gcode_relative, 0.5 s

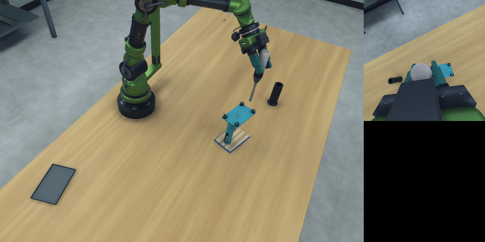R 482 116 1099, 62 -20 -76, -30 -95 0, 37. Camera 613 -773 1724, -30 61 -74, 87 48 4

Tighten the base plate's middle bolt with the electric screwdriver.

G91 G1 X-20.4 Y-71.7 Z-15.1 A0.1 B0.1 C-11.2 S27.1
